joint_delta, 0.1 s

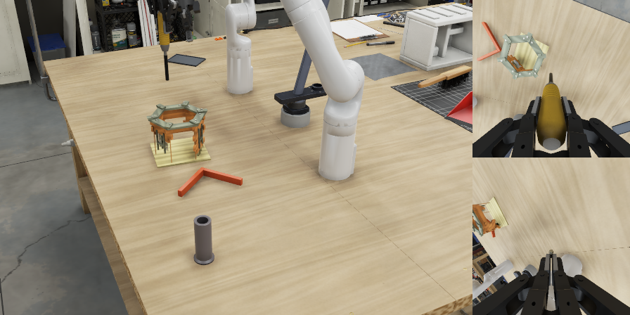R joints -97 19 -36 123 -11 70 39, 209 -454 201, 10 56 -82, -44 -72 -54, 1. L joints 51 34 5 48 -3 98 -64, 419 -84 371, 0 -1 -100, 30 -96 1, 30. Camera 864 1395 827, -36 -78 -51, -91 42 0

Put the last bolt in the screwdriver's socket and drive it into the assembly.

R513510453525475491589499 L500500500499500501500470
